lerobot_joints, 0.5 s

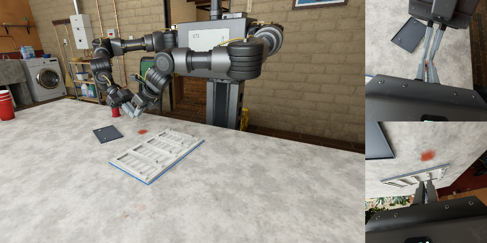R joints 86 51 -104 106 -32 21 -118, 503 -164 89, 0 77 -64, -100 3 3, 8. L joints 82 7 -89 90 -51 -1 79, 506 -132 103, 0 -64 -76, -100 0 0, 6. Torso joints 648. Base. Camera 1031 457 388, -75 -52 -40, -56 83 -3
{"right_j1.pos": 86.2, "right_j2.pos": 51.3, "right_j3.pos": -104.4, "right_j4.pos": 106.2, "right_j5.pos": -31.8, "right_j6.pos": 21.5, "right_j7.pos": -117.8, "right_grip.pos": 7, "left_j1.pos": 82.3, "left_j2.pos": 7.3, "left_j3.pos": -88.6, "left_j4.pos": 89.8, "left_j5.pos": -50.9, "left_j6.pos": -1.1, "left_j7.pos": 79.2, "left_grip.pos": 6, "t1.pos": 648.2, "forward.pos": 0.0, "left.pos": 0.0, "turn_left.pos": 0.0}

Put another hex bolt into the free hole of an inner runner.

{"right_j1.pos": 87.0, "right_j2.pos": 47.1, "right_j3.pos": -101.4, "right_j4.pos": 95.9, "right_j5.pos": -43.9, "right_j6.pos": 27.2, "right_j7.pos": -82.6, "right_grip.pos": 8, "left_j1.pos": 80.3, "left_j2.pos": 15.6, "left_j3.pos": -89.9, "left_j4.pos": 84.6, "left_j5.pos": -49.7, "left_j6.pos": 6.2, "left_j7.pos": 67.7, "left_grip.pos": 0, "t1.pos": 648.2, "forward.pos": 0.0, "left.pos": 0.0, "turn_left.pos": 0.0}
